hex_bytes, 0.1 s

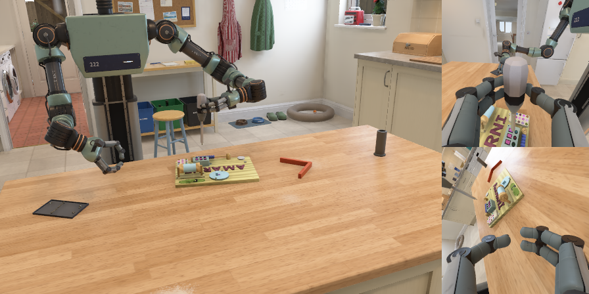R -369 512 1295, 77 57 28, -19 63 -75, 14, tips 0 -16 129, 12 15 131, -12 15 131. L -83 365 1477, -93 17 -34, -34 0 94, 27, tips 0 22 144, 12 -23 146, -12 -22 146. Base. Camera 617, -1 34 94, 100 4 0

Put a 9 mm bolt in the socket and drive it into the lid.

800800800800800800E4480080080080080080080080080074A8167EE7F97EA803E68800800800800800800800800800800800800
